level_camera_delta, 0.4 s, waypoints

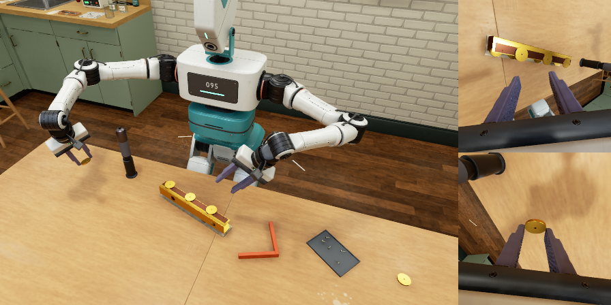R -549 774 887, -4 93 37, -73 23 -65, 38. L 7 719 704, -56 80 21, -79 -59 17, 54. Base. Camera 895, 1 64 77, 100 -2 0

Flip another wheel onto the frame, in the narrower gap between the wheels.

R554463439484496464463 L403480523524494548500 B500500500
